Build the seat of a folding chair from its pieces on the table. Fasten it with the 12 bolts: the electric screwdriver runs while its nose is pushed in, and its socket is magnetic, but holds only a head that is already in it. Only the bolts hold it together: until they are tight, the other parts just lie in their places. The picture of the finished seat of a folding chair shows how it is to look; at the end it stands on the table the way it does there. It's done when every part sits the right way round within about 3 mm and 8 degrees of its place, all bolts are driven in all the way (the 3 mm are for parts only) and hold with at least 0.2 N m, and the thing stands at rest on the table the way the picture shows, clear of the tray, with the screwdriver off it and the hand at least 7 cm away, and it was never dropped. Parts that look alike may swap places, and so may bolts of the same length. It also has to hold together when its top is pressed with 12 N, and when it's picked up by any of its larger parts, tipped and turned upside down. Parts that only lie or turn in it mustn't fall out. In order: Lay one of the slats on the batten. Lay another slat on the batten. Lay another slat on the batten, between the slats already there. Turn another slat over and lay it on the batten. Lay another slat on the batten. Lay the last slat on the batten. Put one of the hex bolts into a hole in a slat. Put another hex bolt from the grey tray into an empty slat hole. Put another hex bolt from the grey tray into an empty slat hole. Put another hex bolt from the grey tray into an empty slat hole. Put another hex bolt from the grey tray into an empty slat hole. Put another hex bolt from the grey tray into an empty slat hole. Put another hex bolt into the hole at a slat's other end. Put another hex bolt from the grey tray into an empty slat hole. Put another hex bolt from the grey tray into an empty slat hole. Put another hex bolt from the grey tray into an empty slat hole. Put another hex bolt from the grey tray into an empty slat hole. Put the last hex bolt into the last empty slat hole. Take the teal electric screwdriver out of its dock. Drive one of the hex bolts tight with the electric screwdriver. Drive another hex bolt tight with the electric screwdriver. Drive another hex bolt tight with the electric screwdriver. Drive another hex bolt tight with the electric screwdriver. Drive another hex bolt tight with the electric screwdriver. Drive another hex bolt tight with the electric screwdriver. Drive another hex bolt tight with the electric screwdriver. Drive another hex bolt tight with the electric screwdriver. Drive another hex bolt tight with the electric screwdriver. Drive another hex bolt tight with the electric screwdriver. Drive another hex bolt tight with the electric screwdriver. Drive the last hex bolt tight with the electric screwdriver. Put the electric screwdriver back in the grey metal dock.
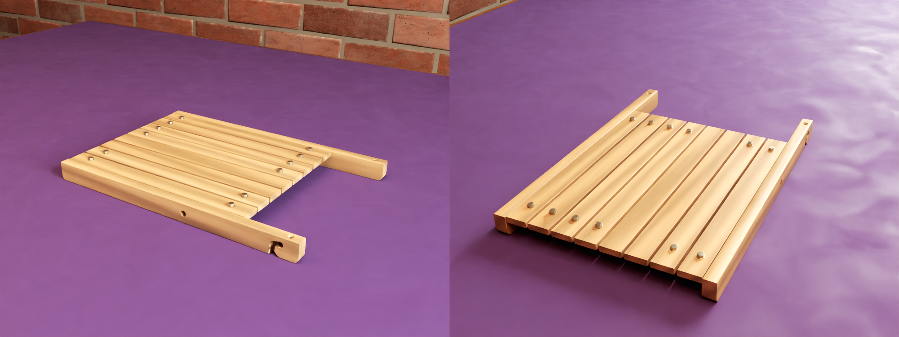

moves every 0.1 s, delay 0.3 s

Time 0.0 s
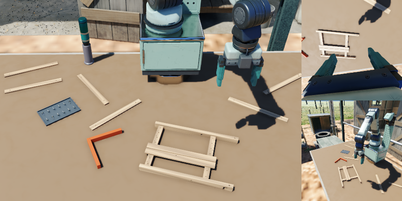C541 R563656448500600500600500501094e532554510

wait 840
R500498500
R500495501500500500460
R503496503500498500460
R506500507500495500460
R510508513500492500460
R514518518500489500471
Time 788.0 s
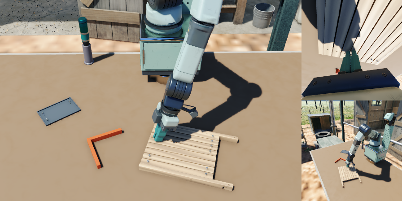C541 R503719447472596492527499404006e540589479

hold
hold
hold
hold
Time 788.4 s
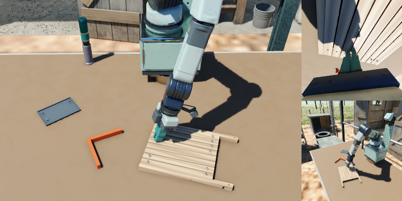C541 R503719447472596492527499404006e540589479

hold
hold
R500500500500500500514
R500500500500500500507
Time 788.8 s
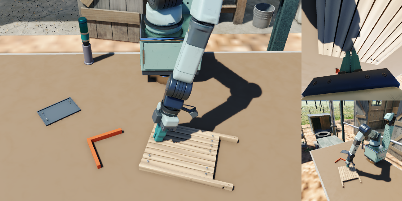C541 R503719447472596492527499404006e540589479

hold
hold
hold
R501498500
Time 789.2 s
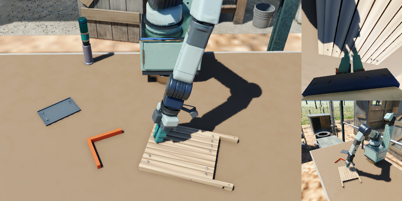C541 R503719447472596492527499404013e540589479

R500495500
R499491501
R496488503501502499500
R489486507501505496500
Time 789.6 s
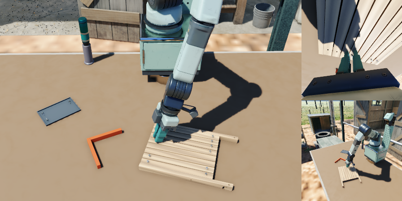C541 R504718447472596491527499404013e541588480

R481486512501507492500
R474488518502510489500
R468489522503513486500
R465491523502514485500
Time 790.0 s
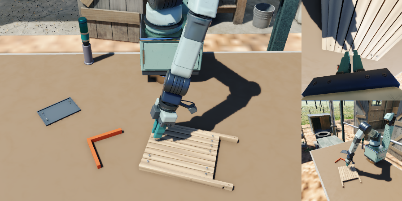C541 R501714448474596493524500403013e537583481

R464492523500514485500
R463494523500513485500
R462495523499513485500
R464497524499514485500
